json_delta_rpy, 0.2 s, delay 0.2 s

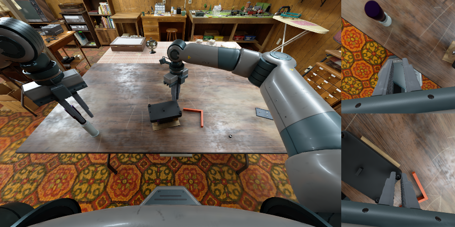R 629 -27 901, 0 0 -100, 70 -71 0, 13. L 407 331 1008, 0 0 -100, 70 -71 0, 22. Base. Head 0 50. Camera 132 2 1354, 64 0 -77, 0 -100 0

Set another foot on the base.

{"right": {"position": {"x": -0.1, "y": 0.0, "z": -0.4}, "rotation": {"roll": -0.3, "pitch": 0.0, "yaw": 0.0}, "grip": 0.22}}
